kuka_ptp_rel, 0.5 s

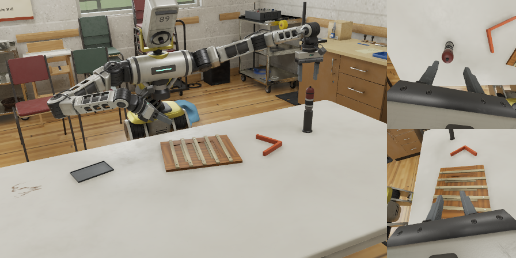R joints 62 62 -61 120 -65 57 -43, 374 -88 169, 0 81 -59, 100 0 0, 40. L joints 129 66 -118 57 -82 105 -27, 432 562 257, 0 0 -100, -26 -97 -1, 60. Torso joints 314. Base. Camera 1743 -518 734, -85 34 -39, 39 92 -5

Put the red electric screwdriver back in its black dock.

R: PTP_REL {A1 -0.03, A2 0.01, A3 0.04, A4 -0.20, A5 0.15, A6 0.11, A7 -0.21}
L: PTP_REL {A1 3.99, A2 4.83, A3 1.17, A4 10.40, A5 -1.21, A6 3.31, A7 6.18}
